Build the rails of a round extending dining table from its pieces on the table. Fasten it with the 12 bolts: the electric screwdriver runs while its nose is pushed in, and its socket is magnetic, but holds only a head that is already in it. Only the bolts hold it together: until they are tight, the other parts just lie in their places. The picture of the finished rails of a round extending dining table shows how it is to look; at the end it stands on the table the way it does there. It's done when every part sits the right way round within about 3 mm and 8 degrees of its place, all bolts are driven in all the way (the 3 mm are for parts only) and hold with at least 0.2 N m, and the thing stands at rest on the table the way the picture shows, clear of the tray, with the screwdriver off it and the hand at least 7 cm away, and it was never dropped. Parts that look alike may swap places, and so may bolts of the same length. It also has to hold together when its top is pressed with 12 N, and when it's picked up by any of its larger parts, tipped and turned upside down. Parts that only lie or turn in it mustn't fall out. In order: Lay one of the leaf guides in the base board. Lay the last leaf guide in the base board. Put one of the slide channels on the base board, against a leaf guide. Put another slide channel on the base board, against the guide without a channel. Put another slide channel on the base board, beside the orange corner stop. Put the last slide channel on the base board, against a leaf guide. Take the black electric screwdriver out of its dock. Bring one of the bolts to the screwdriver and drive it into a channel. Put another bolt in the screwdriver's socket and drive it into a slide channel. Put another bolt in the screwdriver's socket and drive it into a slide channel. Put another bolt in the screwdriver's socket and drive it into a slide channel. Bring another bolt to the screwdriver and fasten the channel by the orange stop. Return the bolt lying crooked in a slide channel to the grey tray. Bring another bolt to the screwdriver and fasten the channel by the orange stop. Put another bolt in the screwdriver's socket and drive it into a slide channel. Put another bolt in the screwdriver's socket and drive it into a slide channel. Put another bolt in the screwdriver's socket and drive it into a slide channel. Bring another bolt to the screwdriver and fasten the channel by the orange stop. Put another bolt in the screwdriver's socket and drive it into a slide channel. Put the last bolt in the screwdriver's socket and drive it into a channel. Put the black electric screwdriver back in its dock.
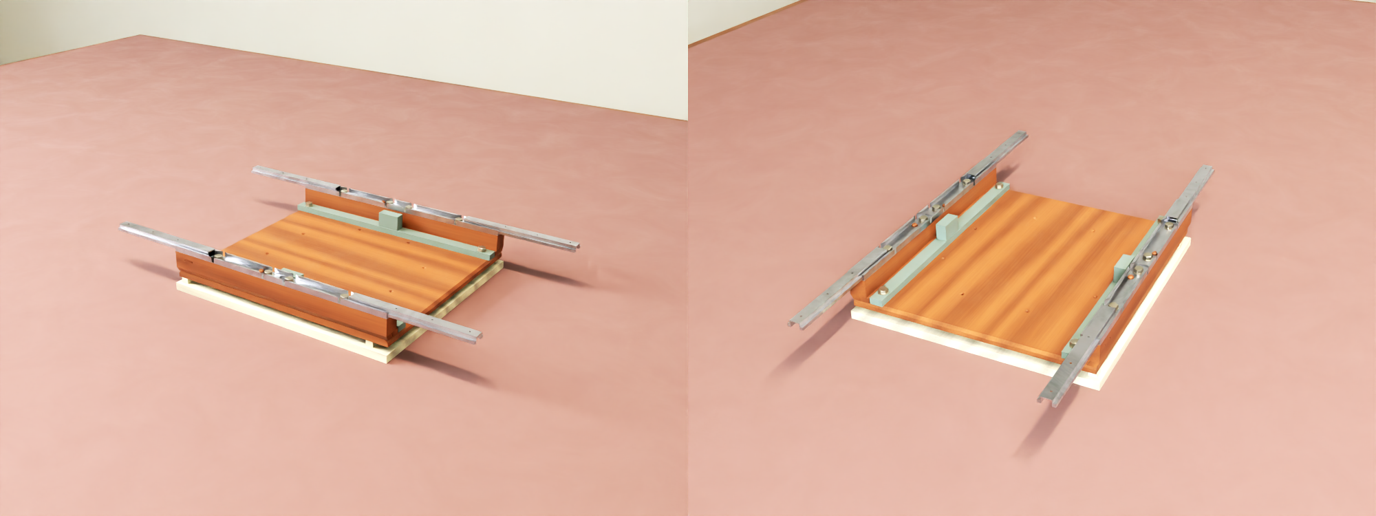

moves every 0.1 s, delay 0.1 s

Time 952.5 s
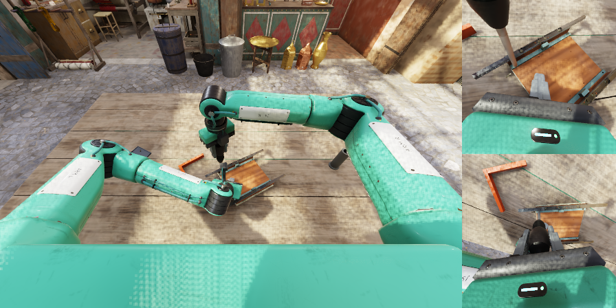C552 R483622346502600498582500558037e574571334 L495659337520570569596500472000e397599322 E500552

R500499499
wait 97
R500495500
R500490499
R500484499
R500478499
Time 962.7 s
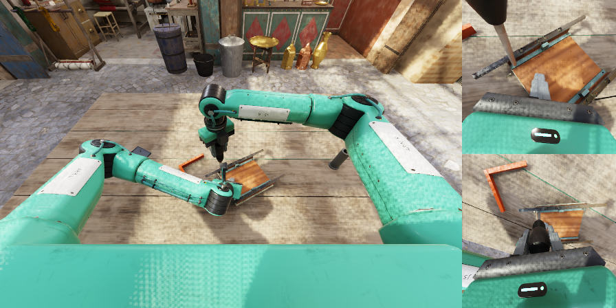C552 R483621346502600498582500557037e573570334 L495659337520570569596500472000e397599322 E500552

R502469502
R506460505
R515462514
R525473525
R532483533
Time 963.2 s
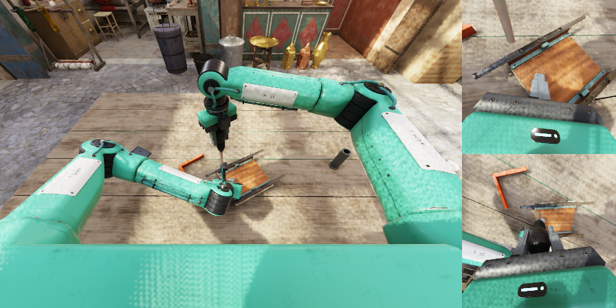C552 R487604350502600498582500558037e578560334 L495659337520570569596500472000e397599323 E500552

R535487535 L499508499
R537489534500502500500
R539490533501505500500
R543492524501516500500
R546493511501530500500
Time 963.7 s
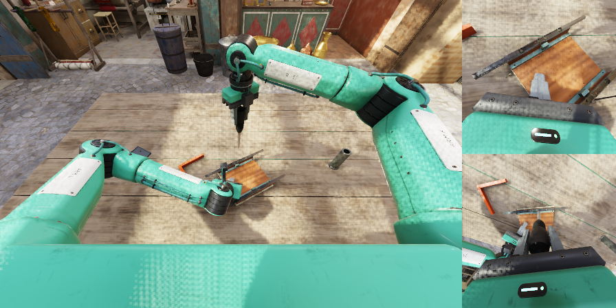C552 R504598366501600498584500555037e587558331 L495659337520570569596500472000e397599322 E500552

R545494498500540500500 L499504499499500501500
R541496489500545500500 L500496499
R537498485500545500500 L501486500500500500500
R535499483500544500500 L501474500500500499500
R527499485500535500500 L496475500494497498500
